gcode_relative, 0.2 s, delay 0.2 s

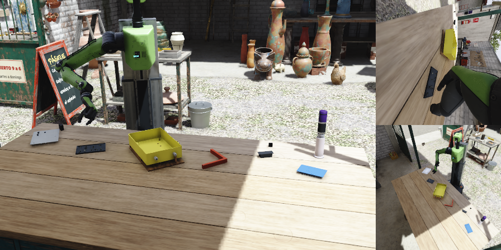R 398 -330 858, 59 -50 -64, 59 80 -8, 23, tips 15 20 124, 15 73 126, 6 43 74, -10 40 66. Base. Camera 2413 -6 1590, -92 11 -37, 13 99 -3

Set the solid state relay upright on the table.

G91 G1 X-1.5 Y-3.2 Z-1.5 A-0.1 B0.5 C-1.0 S22.8
M100 (base) 0.1 0.0 -1.0
